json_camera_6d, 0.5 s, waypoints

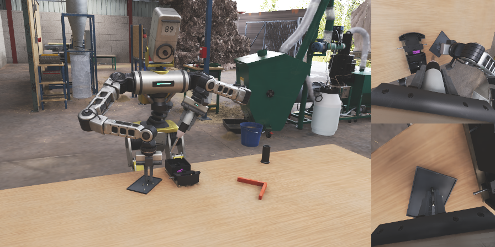R -163 242 1371, -3 96 28, 99 -1 15, 8. L -5 9 1375, -46 88 9, -88 -44 -15, 36. Base. Camera 643, 3 -96 -28
{"right": {"position": [-0.163, 0.242, 1.371], "rotation": [-0.147, -0.283, 0.948, 0.989, -0.010, 0.150], "gripper": 0.008}, "left": {"position": [-0.005, 0.009, 1.375], "rotation": [0.090, 0.149, -0.985, -0.883, -0.445, -0.148], "gripper": 0.036}, "base": [0.000, 0.000, 0.000]}

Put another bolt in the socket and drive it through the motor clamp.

{"right": {"position": [-0.163, 0.250, 1.374], "rotation": [-0.148, -0.282, 0.948, 0.989, -0.011, 0.151], "gripper": 0.003}, "left": {"position": [-0.005, 0.007, 1.375], "rotation": [0.090, 0.148, -0.985, -0.883, -0.446, -0.148], "gripper": 0.026}, "base": [0.000, 0.000, 0.000]}
